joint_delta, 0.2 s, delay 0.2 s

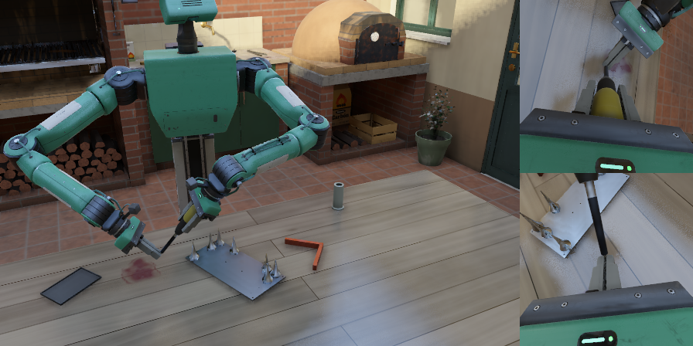R joints 54 54 -77 96 -77 41 128, 596 -192 862, 18 69 -70, 97 -26 0, 2. L joints 73 16 -83 77 104 -61 -23, 621 -101 966, -15 -63 -76, -93 -16 32, 34. Torso joints 691. Base. Camera 1768 -149 1637, -88 21 -42, 24 97 -2

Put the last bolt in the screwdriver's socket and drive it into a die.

R499499501497502500497512 L500501502500503498498466 B500500500
